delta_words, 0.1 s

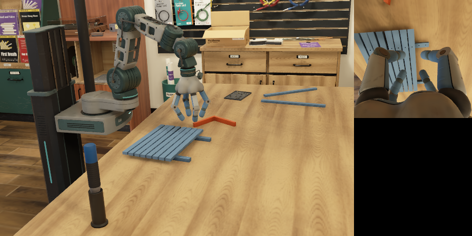R 30 528 1574, 4 100 -1, 27 -2 -96, 57, tips 0 -38 157, 39 0 157, 0 38 157, -39 0 157. Base. Camera 1400, -2 32 95, 100 5 0

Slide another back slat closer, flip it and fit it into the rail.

R right 21 down 1 away 37 tipnear 1 cw 6 tipright 3 open 2t500499500i500500500m500500500r500500500 B500500500
